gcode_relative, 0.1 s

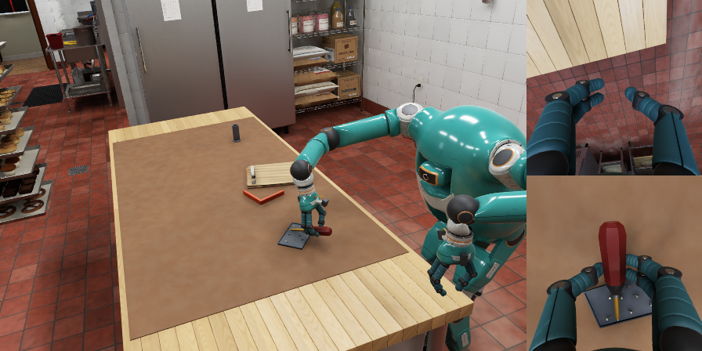R 557 -87 816, -15 21 -97, 87 49 -3, 24, tips 0 -21 145, 12 21 146, -12 21 146. L 411 399 893, 0 0 -100, -96 27 0, 29, tips 0 24 145, 12 -22 146, -12 -23 146. Base. Camera 1092 1040 1669, -26 -85 -45, -94 33 -7

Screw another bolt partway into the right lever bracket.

T1 G91 G1 X0.9 Y-0.6 Z0.1 A0.0 B0.0 C0.0 S9.0
